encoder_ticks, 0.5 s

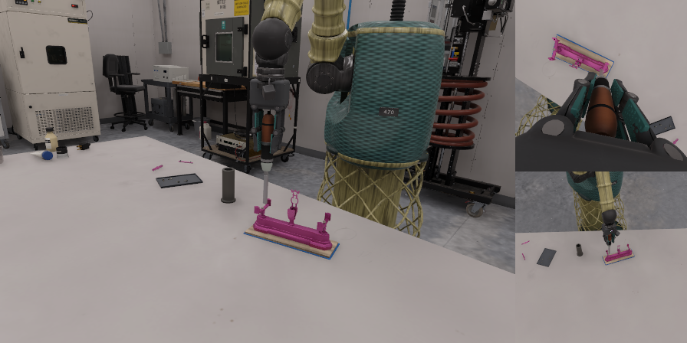R joints 155 0 -12 122 8 -34 -10, 609 -317 239, 0 0 -100, -12 -99 0, 28. Torso joints 605. Camera 1378 -160 429, -92 -22 -32, -24 97 3
3811,2052,1917,3432,2138,1663,1930,28,605

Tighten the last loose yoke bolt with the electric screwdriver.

3811,1986,1982,3379,2174,1618,1993,0,605
